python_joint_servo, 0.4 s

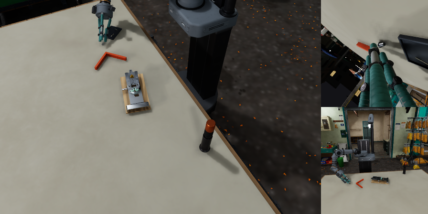R joints 41 15 74 91 35 79 -97, 520 -202 37, 44 74 -52, -26 -44 -86, 21. Torso joints 740. Base. Camera 745 1045 1025, -25 -53 -81, -89 45 -2
arm.servo_j([0.715, 0.266, 1.286, 1.586, 0.613, 1.371, -1.696])
arm.gripper.move(0.021)
torso.move(0.740)
base.move(0.000, 0.000, 0.000)

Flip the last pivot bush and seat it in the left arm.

arm.servo_j([0.571, 0.306, 1.033, 1.816, 0.690, 1.011, -1.468])
arm.gripper.move(0.025)
